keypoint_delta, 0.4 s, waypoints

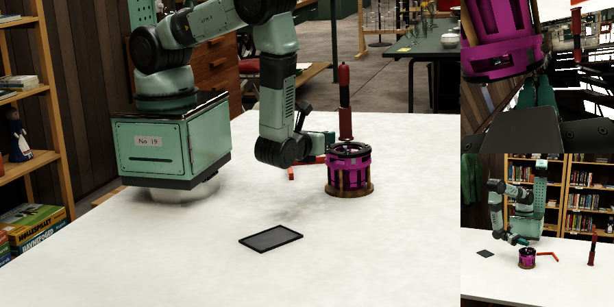R 199 466 1609, 61 14 78, -79 2 61, 8. Camera 603, -2 29 96, 100 8 0

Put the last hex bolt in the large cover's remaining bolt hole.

R500503500494500506506500496
